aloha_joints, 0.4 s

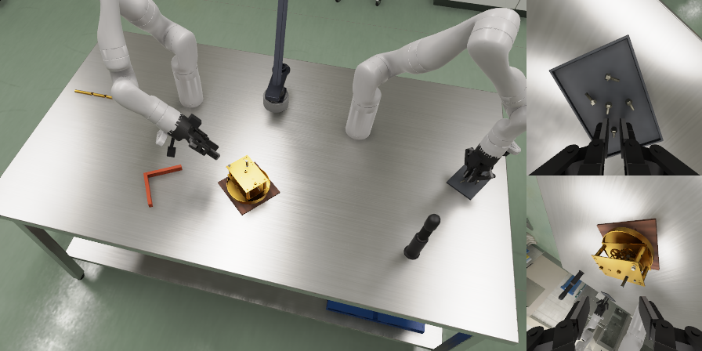R joints -25 32 -30 125 -59 42 -3, 404 -108 179, 2 77 -63, -79 -37 -48, 60. L joints -52 42 31 111 -37 41 -17, 194 722 38, 4 -6 -100, 82 57 0, 13. Camera 1139 258 1235, -54 -15 -83, -25 97 -1
[-0.916, 0.729, 0.548, 1.929, -0.647, 0.724, -0.297, 0.15, -0.437, 0.564, -0.522, 2.175, -1.036, 0.737, -0.051, 0.71]

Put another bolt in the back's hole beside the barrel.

[-0.923, 0.740, 0.537, 1.935, -0.660, 0.706, -0.285, 0.15, -0.436, 0.564, -0.522, 2.175, -1.036, 0.736, -0.051, 0.71]
